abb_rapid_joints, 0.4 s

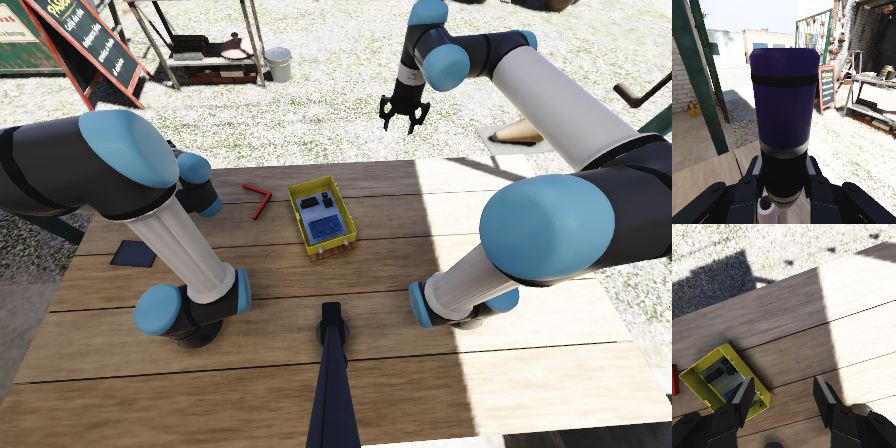R joints 6 -1 93 93 90 25, 530 -233 331, 0 0 -100, -32 -95 -1, 63. L joints -14 14 137 221 131 14, 537 564 265, 53 81 -26, 84 -55 0, 35. Camera -94 -4 847, 50 -3 -87, -6 -100 0
T_ROB_R: MoveAbsJ [6.3,-0.6,93.1,92.6,89.9,25.0], vmax, fine, tool0;
T_ROB_R: g_MoveTo 62.6;
T_ROB_L: MoveAbsJ [-14.3,13.7,137.3,221.1,130.6,13.7], vmax, fine, tool0;
T_ROB_L: g_MoveTo 35.2;

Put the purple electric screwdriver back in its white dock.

T_ROB_R: MoveAbsJ [6.5,-0.5,92.9,92.5,90.1,25.2], vmax, fine, tool0;
T_ROB_L: MoveAbsJ [-22.6,16.3,136.2,224.3,125.9,11.1], vmax, fine, tool0;
T_ROB_L: g_MoveTo 25.5;
